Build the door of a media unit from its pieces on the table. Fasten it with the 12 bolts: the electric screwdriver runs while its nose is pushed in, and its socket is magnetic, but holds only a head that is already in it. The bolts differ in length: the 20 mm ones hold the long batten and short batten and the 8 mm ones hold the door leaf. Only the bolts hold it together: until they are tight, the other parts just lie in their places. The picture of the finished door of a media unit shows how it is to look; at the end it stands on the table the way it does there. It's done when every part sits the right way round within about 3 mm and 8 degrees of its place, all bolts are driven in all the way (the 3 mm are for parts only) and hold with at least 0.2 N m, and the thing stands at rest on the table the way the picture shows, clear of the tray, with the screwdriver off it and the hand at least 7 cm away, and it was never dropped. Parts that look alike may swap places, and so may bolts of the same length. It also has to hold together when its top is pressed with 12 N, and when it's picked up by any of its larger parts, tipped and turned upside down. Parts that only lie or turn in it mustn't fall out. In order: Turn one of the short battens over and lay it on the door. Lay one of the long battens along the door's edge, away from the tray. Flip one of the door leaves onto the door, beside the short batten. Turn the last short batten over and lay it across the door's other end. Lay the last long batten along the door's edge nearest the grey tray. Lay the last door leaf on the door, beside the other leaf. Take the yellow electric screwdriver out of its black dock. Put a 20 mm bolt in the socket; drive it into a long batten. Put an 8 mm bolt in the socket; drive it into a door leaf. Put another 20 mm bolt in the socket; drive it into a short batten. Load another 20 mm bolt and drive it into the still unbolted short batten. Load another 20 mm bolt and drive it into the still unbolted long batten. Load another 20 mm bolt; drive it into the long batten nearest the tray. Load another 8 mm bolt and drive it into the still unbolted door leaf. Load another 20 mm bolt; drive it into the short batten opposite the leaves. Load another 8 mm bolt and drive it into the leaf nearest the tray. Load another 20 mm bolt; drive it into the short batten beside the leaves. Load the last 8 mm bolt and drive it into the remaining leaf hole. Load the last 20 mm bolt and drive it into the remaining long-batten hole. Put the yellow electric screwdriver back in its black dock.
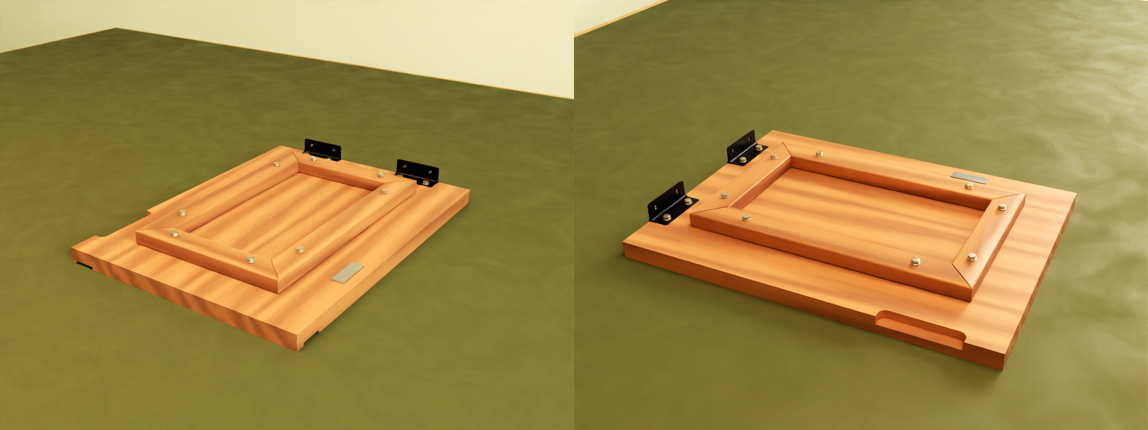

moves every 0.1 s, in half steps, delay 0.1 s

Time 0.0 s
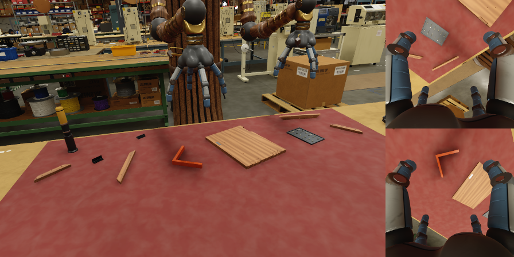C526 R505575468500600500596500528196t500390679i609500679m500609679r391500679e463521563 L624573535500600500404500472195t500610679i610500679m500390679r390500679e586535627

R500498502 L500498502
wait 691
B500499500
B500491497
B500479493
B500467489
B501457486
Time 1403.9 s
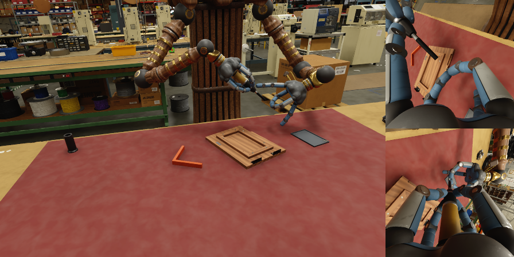C526 R569590537574566492540446426024t500479677i523500678m501522677r480502678e430586582 L598618535418556510511498599000t500507663i629500671m500493663r376500673e673596629

Rt498526483
Rt498526483
Rt498526483
Rt498526482
Rt498526482
Rt498526482
Rt498526483
Rt498526483
Rt498526483
Rt497526482
Rt497526482
Rt497526483
Rt497526483
Rt497526483
Rt497526483
Rt497526483
Rt497526483
Rt497526483 L498498502m500502499
Rt497526483m500464475 L494494503r499500499
Rt497526483 L491488505498498500500t500497497i501500499r498500499
Rt497526483 L485482506r496500498
Rt497526483 L479478507498498500500r496500498e502498498
Rt497526483 L478478505498498500500r497500498
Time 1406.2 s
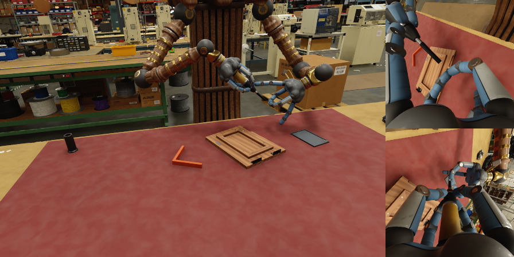C526 R569590537574566492540446426024t500479677i523500678m501522677r480502678e430586582 L596615535418556509510499599000t500507663i629500670m500493663r373500672e673597630

Rt497526483 L484480502498498500500r498500498
Rt497526483 L488488501r498500498
Rt497526483r535499475 L492492503i501500499r498500499
Rt497526483 Lm500501499
Rt497526483 L496496502r499500499
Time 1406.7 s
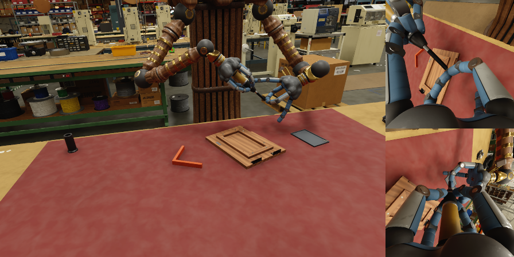C526 R569590537574566492540446426024t500479677i523500678m501522677r480502678e430586582 L592612535418556508509500600000t500507663i630500670m499493663r370500669e673596629

Rt497526483 L496498502t500497498
Rt497526483m499464475 Lr499500499
Rt497526483 L496500502t500498498
Rt497526483 L496498502i501500499
Rt497526483 L496496502502502500500
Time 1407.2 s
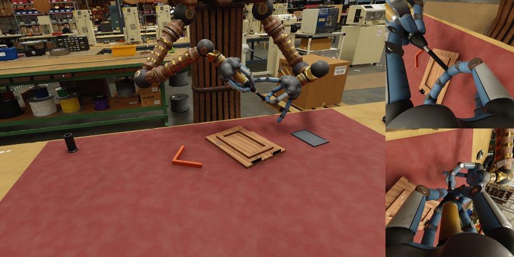C526 R569590537574566492540446426024t500479677i523500678m501522677r480502678e430586582 L591612535417556508509500600000t500507663i630500669m499492663r369500668e672597629

Rt497526483 L498496502504506500500
Rt497526483 L498498502508514499500
Rt497526483 L498498500510516499500
R500498500500500500500t497526483 L498498500502502500500
Rt497526482 L498500504490484501500
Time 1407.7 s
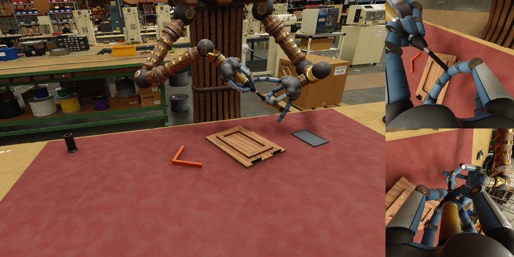C526 R569590537574566492540446426024t500479677i523500678m501522677r480502678e430585582 L591611535419556518518494598000t500507662i631500668m499492663r369500668e675593622

Rt497526482 L499498508482474502500
Rt497526483 L499498508482474502500e470540572
Rt497526483
Rt497526483 L498500500500502500500
Rt497526483 L498500498508512499500
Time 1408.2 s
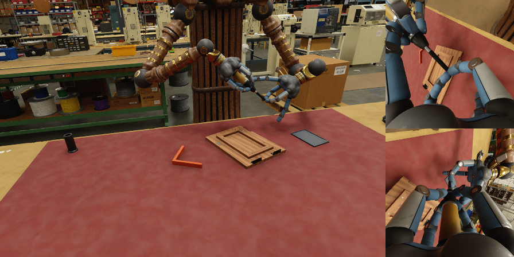C526 R569590537574567492540446426024t500479677i523500678m501522677r480502678e430585582 L591611536417556498501505600000t500507662i631500668m499492663r369500668e669601636

Rt497526483 L498500498510514499500
Rt497526483 L498498500506510499500
Rt497526483
Rt497526483
Rt497526483
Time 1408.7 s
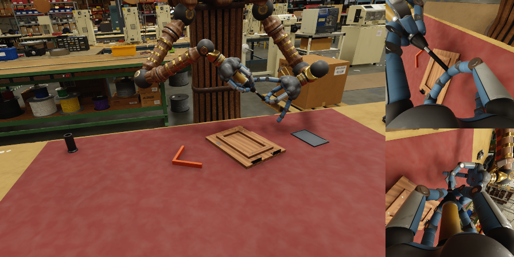C526 R569590537574567492540446426024t500479677i523500678m501522677r480502678e430585581 L591611535417556507509500600000t500507662i631500668m499492663r369500668e672597629

Rt497526483
Rt497526483 Lm501502499
Rt497526483 Lr499500500
Rt497526483 L500498502i501500500
Rt497526483 Lt500498499i502500499r498500499
Rt497526483 L502500502i502500499
Rt497526483 L506504501i502500499m501501500r498500499
Rt497526483 L512510501i502500499r498500499
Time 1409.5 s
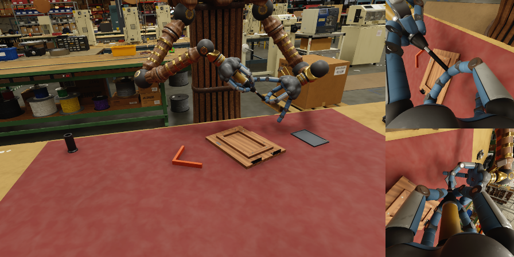C526 R569590537574567492540446426024t500479677i523500678m501522677r480502678e430585582 L591612535417556507509500600000t500507663i633500668m500492663r367500668e672597629

Rt497526483 L520514500r498500499
Rt497526483 L524518499t500500499i501500499m500502499
Rt497526483m500464475 L522520499r498500499
Rt497526483 L516516502m500502498r498500498
Rt497526483 L510508503t500499500i501500499r497500497
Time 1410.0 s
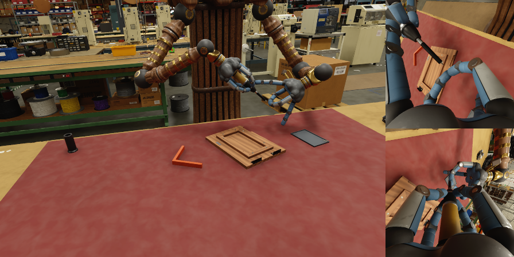C526 R569590537574566492540446426024t500479677i523500678m501522677r480502678e430586582 L596616535417556507509500600000t500507662i635500666m500493663r363500666e672597631

Rt497526483 Lr497500497
Rt497526483 L500500502
Rt497526483
Rt497526483 Lr494500495
Rt497526483
Rt497526483
Rt497526483
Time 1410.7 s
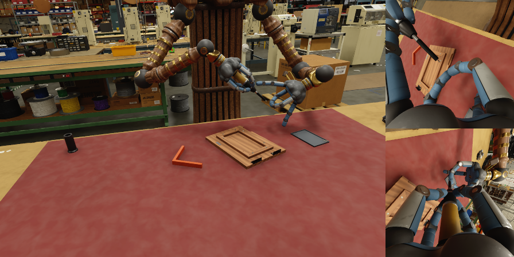C526 R569590537574566492540446426024t500479677i523500678m501522677r480502678e430586582 L598617535417556507509500600000t500507662i636500665m500493662r365500667e673597631

Rt497526483
Rt497526483
Rt497526483
Rt497526483
Rt497526483
Rt497526483
Rt497526483
Rt497526483
Rt497526483
Rt497526483
Rt497526483
Rt497526483
Rt497526483
Rt497526483
Rt497526483
Rt497526483
Rt497526483
Rt497526483
Rt497526483
Rt497526483
Rt497526483
Rt497526483m499464475
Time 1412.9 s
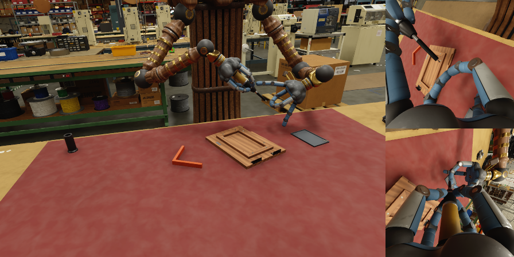C526 R569590537574566492540446426024t500479677i523500678m501522677r480502678e430586582 L598617535417556507509500600000t500507662i636500665m500493662r365500667e673597631

Rt497526483
Rt497526483r536499475
Rt497526483
Rt497526483
Rt497526483
Rt497526483
Rt497526483
Rt497526483
Rt497526483
Rt497526483
Rt497526483
Rt497526483
Rt497526483
Rt497526483
Rt497526483
Rt497526483
Rt497526483
Rt497526483
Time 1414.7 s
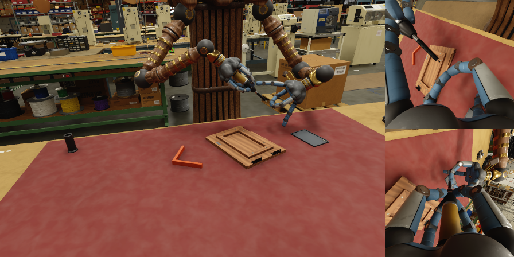C526 R569590537574566492540446426024t500479677i523500678m501522677r480502678e430586582 L598617535417556507509500600000t500507662i636500665m500493662r365500667e673597631

Rt497526483
Rt497526483
Rt497526483
Rt497526483
Rt497526483
Rt497526483
Rt497526483
Rt497526483
Rt497526483
Rt497526483
Rt497526483
Rt497526483
Rt497526483
Rt497526483
Rt497526483
Rt497526483
Rt497526483
Rt497526483
Rt497526483
Rt497526483
Rt497526483
Rt497526483
Rt497526483
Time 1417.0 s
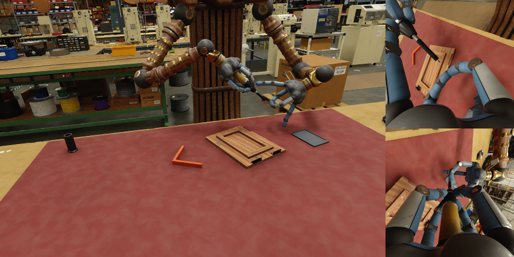C526 R569590537574566492540446426024t500479677i523500678m501522677r480502678e430586582 L598617535417556507509500600000t500507662i636500665m500493662r365500667e673597631

Rt497526483
Rt497526483
Rt497526483
Rt497526483
Rt497526483
Rt497526483
Rt497526483
Rt497526483
Rt497526483
Rt497526483
Rt497526483
Rt497526483
Rt497526483
Rt497526483
Rt497526483
Rt497526483
Rt497526484
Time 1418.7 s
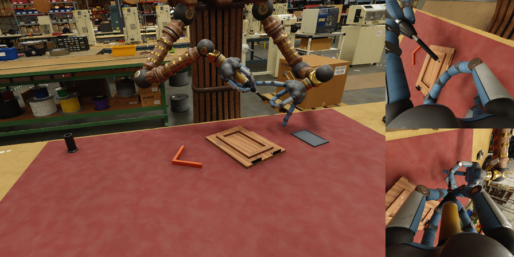C526 R569590537574566492540446426024t500479678i523500678m501522677r480502678e430586582 L598617535417556507509500600000t500507662i636500665m500493662r365500667e673597631

Rt497526484
Rt497526483
Rt497526483
Rt497526483
Rt497526483
Rt497526483
Rt497526483
Rt497526483
Rt497526483
Rt497526483
Rt497526483
Rt497526483
Rt497526483
Rt497526483
Rt497526483
Rt497526483
Rt497526483
Rt497526483i466500477
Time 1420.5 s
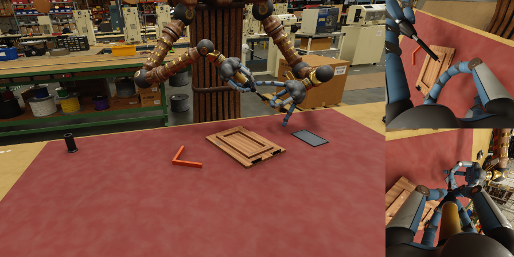C526 R569590537574566492540446426024t500479678i523500678m501522677r480502678e430586582 L598617535417556507509500600000t500507662i636500665m500493662r365500667e673597631

Rt497526483
Rt497526483
Rt497526483
Rt497526483
Rt497526483
Rt497526483
Rt497526483
Rt497526483
Rt497526483
Rt497526483
Rt497526483
Rt497526483
Rt497526483
Rt497526483
Rt497526483
Rt497526483
Rt497526483
Rt497526483
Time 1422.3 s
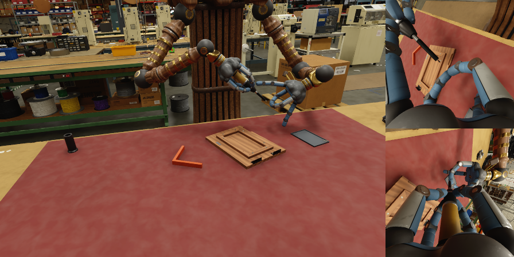C526 R569590537574566492540446426024t500479678i523500678m501522677r480502678e430586582 L598617535417556507509500600000t500507662i636500665m500493662r365500667e673597631

Rt497526483
Rt497526483
Rt497526483
Rt497526483
R496498502t497526483 L500498502i501500500
R486498504t497526483 L506498501t500502500i504500497m500499500r491500492
R474498505t497526483e480492515 L512496501t500504500i507500494m500496500r492500493
R460498505t497526483 L522492499502498498500t500505500i508500493m500494500r494500495
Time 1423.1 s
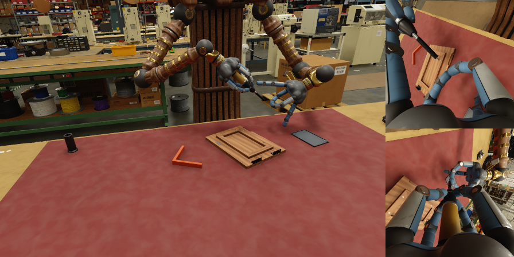C526 R568591537574566492540446426024t500479678i523500678m501522677r480502678e429586583 L599617535417556507509500600000t500508662i638500664m500493662r363500666e673597631

R450498502t497526483 L530490496503496496500t500504501
R445500493500498504500t497526483 L537494491509492493500e527478489
R449502478499498510500t497526483 L542500483519484488500r495500496
R464506456498496516500t497526483 L547508474528474481500
R480510438498496520500t497526483 L549514468535468474500r495500496
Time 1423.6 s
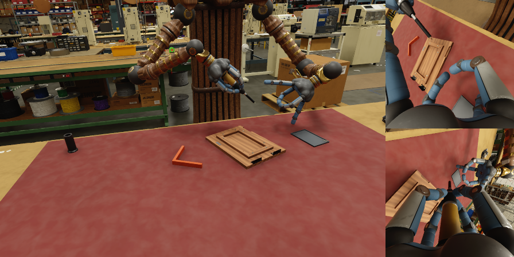C526 R554591534571570492543448427024t500479678i523500678m501522677r480502678e420581588 L609617531421561506499489599006t500512663i646500658m500487662r361500664e678593630

R497512422499494524500t497526483e516438399 L550518464539460469500r495500495
R508514412497494529500t497526483 L550518462540456467500r496500496
R511514408497494529500t497526483 L550518462538452467500r496500496
R511514406497494529500t497526483e550430397 L548518462534450468500
R511512406495494529500t497526483 L548518462532448468500
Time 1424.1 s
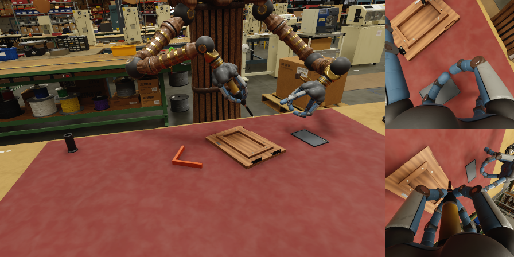C526 R554597510553585496559459430024t500479678i523500678m501522677r480502678e426566563 L623623521440580505454460580006t500513663i646500658m500487662r358500661e685583620

R509512406495494529500t497526483 L548516460528446468500e513464458
R507512407497494529500t497526483 L546516460526444467500
R509514404497494529500t497526483e575434424 L544518460522442467500
R510516402497494529500t497526483 L543518459518440468500r495500496
R511516404497494529500t497526483r536498475 L546518460516440468500
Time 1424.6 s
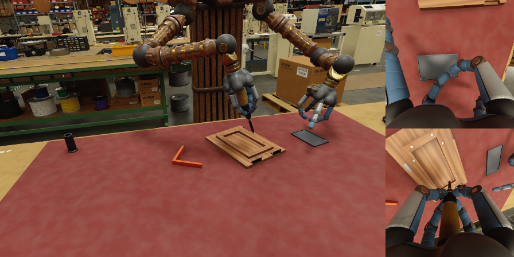C526 R557602481527596498574478436024t500479678i523500678m501522677r480502678e449544536 L638629508467594502409467526006t500513663i646500658m500487662r357500660e688573607

R511514404497494529500t497526483e604446443 L544518460512438468500e491478459
R507514408497494529500t497526483 L544518460510438469500r499500499
R505518423499494524500t497526483 L542520463507442471500
R503526441498494518500t497526483 L536524467503448473500
R499528462495496513500t497526483 L529524474501458478500e482494470
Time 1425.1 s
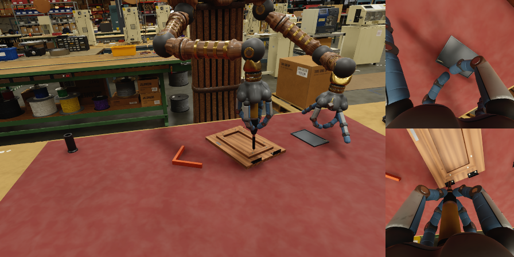C526 R559608458504600500581497441024t500479678i523500678m501522677r480502678e475534525 L651636497492600501405492470006t500513663i646500658m500487662r354500657e684569597

R498526480497500508500t497526483e539498493 L520522483500470484500
R495520493t497526483 L511516493499484490500
R496510498t497526483 L502512498499492494500
R496502502t497526483 L498506500
Rt497526483
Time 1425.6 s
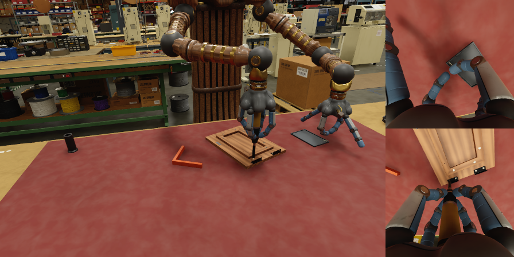C526 R559613455501600499581499441024t500479678i523500678m501522677r480502678e480534525 L655640494500600501411501455006t500513663i646500658m500487662r354500657e683570594

Rt497526483
Rt497526483
Rt497526483
Rt497526483
Rt497526483
Rt497526483
Rt497526483
Rt497526483
Rt497526483
Rt497526483
Rt497526483
Rt497526483
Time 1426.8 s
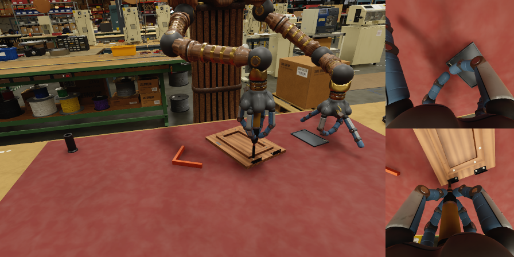C526 R559614455501600499581499441024t500479678i523500678m501522677r480502678e479534525 L655640494500600501410501455006t500513663i646500658m500487662r354500657e682570594

Rt497526483
Rt497526483
Rt497526483
Rt497526483
Rt497526483
Rt497526483
Rt497526483
Rt497526483
Rt497526483
Rt497526483
Rt497526483
Rt497526483
Rt497526483
Rt497526483
Rt497526483
Rt497526483
Rt497526483i466501477
Rt497526483
Rt497526483
Rt497526483
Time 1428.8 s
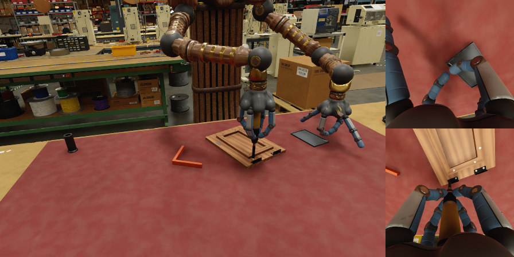C526 R559614455501600499581499441024t500479678i523500678m501522677r480502678e479534525 L655640494500600501410501455006t500513663i646500658m500487662r354500657e682570594

Rt497526483
Rt497526483
Rt497526483
R498498502t497526483
R498502502t497526483
R498506500t497526483
R498506500t497526483
R498504500t497526483
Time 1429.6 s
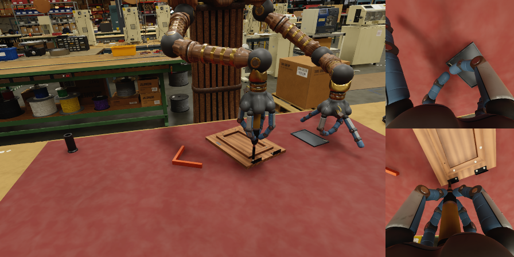C526 R559615455501600499581499441024t500479678i523500678m501522677r480502678e480535525 L655640494500600501410501455006t500513663i646500658m500487662r354500657e682570594

Rt497526483
Rt497526483
Rt497526483i466500477
Rt497526483
Rt497526483
Rt497526483
Rt497526483
R498494502t497526483
R498496502t497526483
R498500502t497526483
R498502502t497526483
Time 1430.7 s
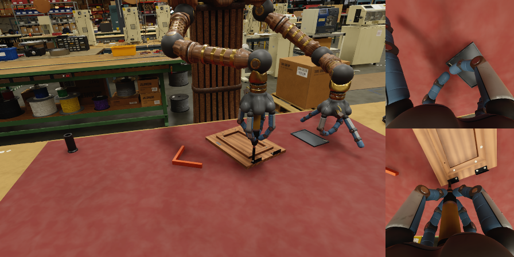C526 R559616455501600499581499441024t500479678i523500678m501522677r480502678e480535525 L655640494500600501410501455006t500513663i646500658m500487662r354500657e682570594

Rt497526483
R498498502t497526483
R498498502t497526483
Rt497526483
Rt497526483
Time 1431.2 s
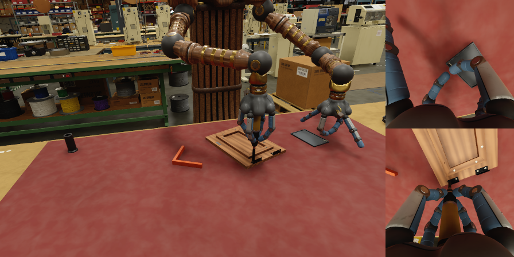C526 R559617455501600499581499441024t500479678i523500678m501522677r480502678e480536525 L655640494500600501410501455006t500513663i646500658m500487662r354500657e682570594

Rt497526483
Rt497526483
Rt497526483
Rt497526483
Rt497526483
R498498504t497526483
R498500504t497526483
R496504502t497526483
R496504502t497526483
R496504502t497526483m498464475
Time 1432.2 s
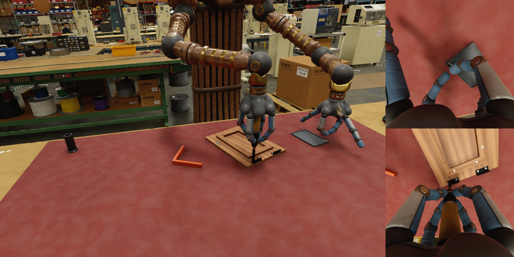C526 R559618455501600499581499441024t500479677i523500678m501522677r480502678e480536525 L655640494500600501410501455006t500513663i646500658m500487662r354500657e682570594

R496508502t497526483
R498508502t497526483
R498508502t497526483
Rt497526483
R496508502t497526483
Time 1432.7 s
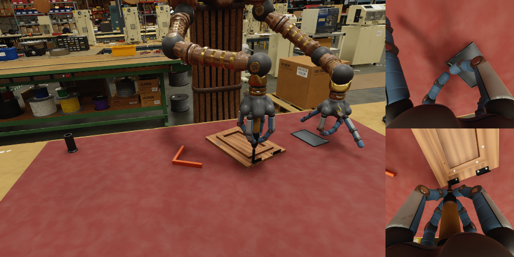C526 R559618455501600499581499441024t500479677i523500677m501522677r480502678e481537525 L655640494500600501410501455006t500513663i646500658m500487662r354500657e682570594

R498508502t497526483
R498510502t497526483
Rt497526483
Rt497526483
R498512502t497526483
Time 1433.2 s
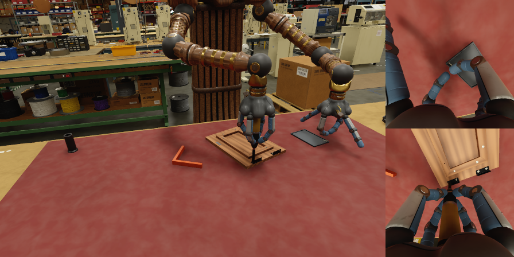C526 R559619455501600499581499441024t500479677i523500677m501522677r480502678e481537525 L655640494500600501410501455006t500513663i646500658m500487662r354500657e682570594

Rt497526483
R496514502t497526483
Rt497526483
Rt497526483
R498514502t497526483
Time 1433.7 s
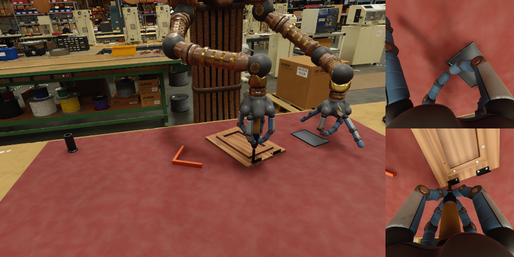C526 R559619455501600499581499441024t500479677i523500677m501522677r480502678e481537525 L655640494500600501410501455006t500513663i646500658m500487662r354500657e682570594

Rt497526483
Rt497526483
Rt497526483
Rt497526483
Rt497526483
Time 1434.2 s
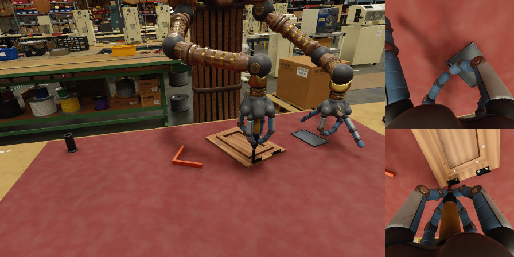C526 R559619455501600499581499441024t500479677i523500677m501522677r480502678e481537525 L655640494500600501410501455006t500513663i646500658m500487662r354500657e682570594

Rt497526483
Rt497526483
Rt497526483
Rt497526483i467501478
Rt497526483
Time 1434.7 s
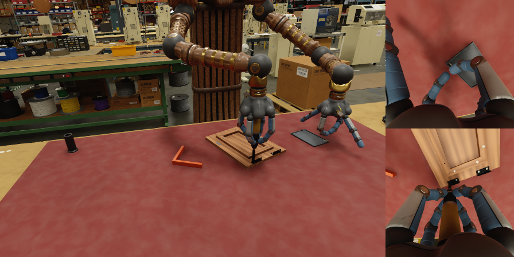C526 R559619455501600499581499441024t500479677i523500677m501522677r480502678e482537525 L655640494500600501410501455006t500513663i646500658m500487662r354500657e682570594

Rt497526483
Rt497526483
Rt497526483
Rt497526483
Rt497526483
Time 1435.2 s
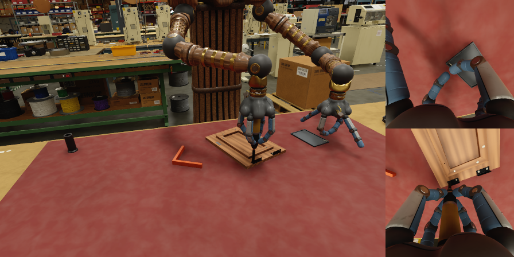C526 R559619455501600499581499441024t500479677i523500677m501522677r480502678e481537525 L655640494500600501410501455006t500513663i646500658m500487662r354500657e682570594

Rt497526483
Rt497526483
Rt497526483
Rt497526483r535496475
R498510504t497526483i465505478m492464475r534493476
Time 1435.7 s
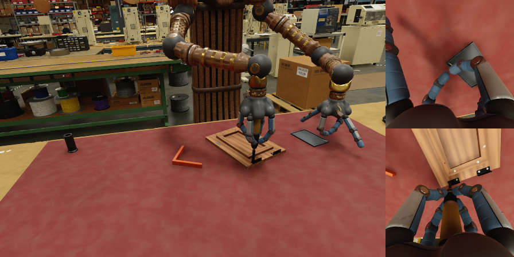C526 R559620454501600499581499442024t500479677i524498678m505522677r482505677e481537525 L655640494500600501410501455006t500513663i646500658m500487662r354500657e682570594

Rt497526483i465504477r533494476 L500500502
Rt498526483r532494478 L500504500
Rt498526483 L498512500
Rt498526483r533495477 L498520500498502500500e492500497
Rt498526483 L498526502
